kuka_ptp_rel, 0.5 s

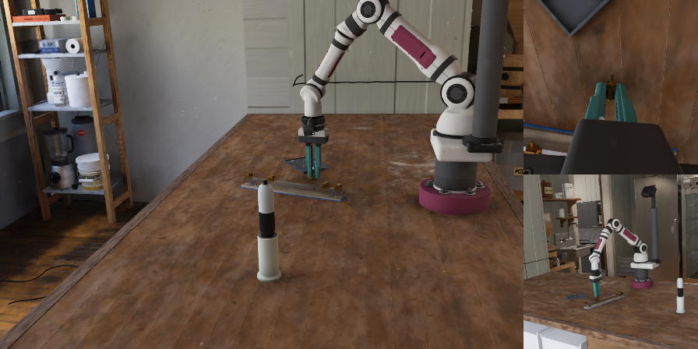R joints 22 44 104 -9 37 68, 376 -149 22, 0 0 -100, -99 16 0, 11. Camera 206 1356 516, 20 -93 -31, -98 -20 -4

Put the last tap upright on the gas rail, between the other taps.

PTP_REL {A1 0.17, A2 -1.92, A3 0.29, A4 -0.47, A5 1.72, A6 -0.60}
GRIP(7.8)
